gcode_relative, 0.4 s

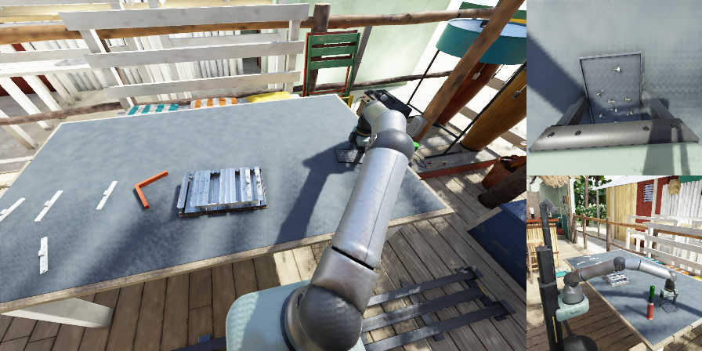R 601 -419 13, 1 1 -100, -96 28 0, 96. Base. Camera 10 134 630, 66 -14 -74, -20 -98 0

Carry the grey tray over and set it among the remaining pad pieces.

G91 G1 X0.2 Y0.0 Z4.4 A0.0 B0.0 C0.0 S89.8
